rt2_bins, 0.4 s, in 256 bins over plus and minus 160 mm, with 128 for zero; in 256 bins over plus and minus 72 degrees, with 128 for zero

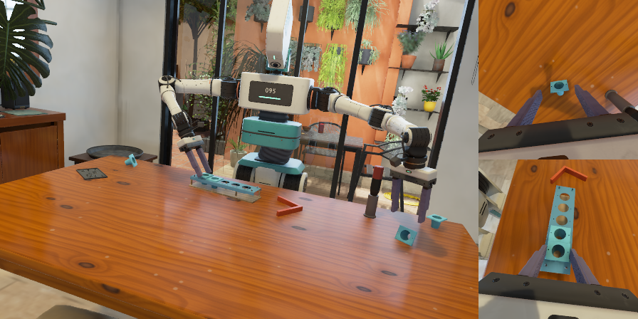R 357 -201 65, 7 56 -82, 99 -12 0, 60. L 496 607 109, -12 9 -99, -59 -81 0, 84. Base. Camera 1725 430 500, -92 -32 -23, -35 93 10

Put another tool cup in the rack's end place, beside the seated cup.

0 128 128 125 127 128 128 146 128 128 128 128 128 128 87 128 128 128
